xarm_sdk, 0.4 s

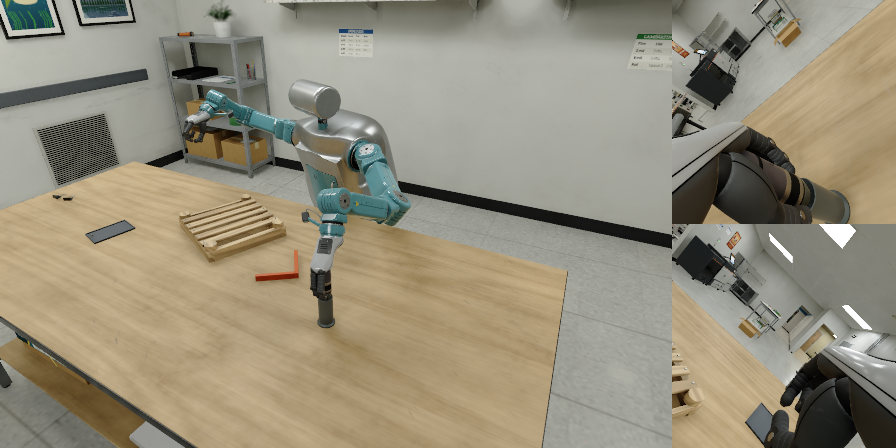R 572 -321 263, 40 15 -90, 85 31 43, 1, tips 18 35 106, 19 58 107, 6 44 74. L 634 584 113, -6 2 -100, -82 -57 3, 34, tips 16 -21 125, 23 -70 125, 6 -71 124. Base. Camera 1131 1242 761, -55 -67 -49, -77 64 -2
right.set_servo_cartesian([571.7, -321.1, 263.1, 154.6, 0.0, 109.8])
right.set_gripper_position(5)
right.move_thumb(17.7, 35.4, 106.1)
right.move_index(18.6, 58.4, 107.5)
right.move_middle(6.4, 43.6, 74.1)
left.set_servo_cartesian([634.4, 583.5, 112.9, 178.2, 2.9, -55.0])
left.set_gripper_position(299)
left.move_thumb(16.5, -21.5, 124.8)
left.move_index(23.5, -70.0, 124.5)
left.move_middle(6.3, -70.6, 124.0)
base.move(0.0, 0.0, 0.0)

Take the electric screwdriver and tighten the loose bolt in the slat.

right.set_servo_cartesian([572.9, -320.2, 262.6, 154.7, 0.0, 109.8])
right.set_gripper_position(7)
right.move_index(18.6, 58.4, 107.4)
right.move_middle(6.4, 44.0, 74.3)
left.set_servo_cartesian([634.3, 584.7, 102.9, 177.5, 3.2, -54.9])
left.set_gripper_position(569)
left.move_thumb(13.9, -4.7, 123.1)
left.move_index(23.9, -83.8, 125.4)
left.move_middle(6.8, -83.1, 125.9)
